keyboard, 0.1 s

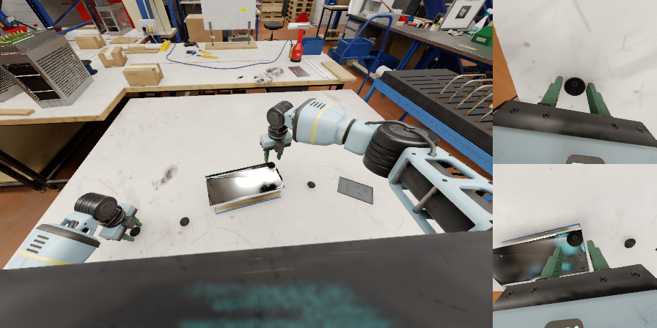R 111 509 472, -1 100 0, 96 1 27, 46. L -429 644 214, 0 100 0, 10 0 100, 46. Base. Camera 664, 0 76 65, 100 0 0

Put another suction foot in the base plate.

L> x46
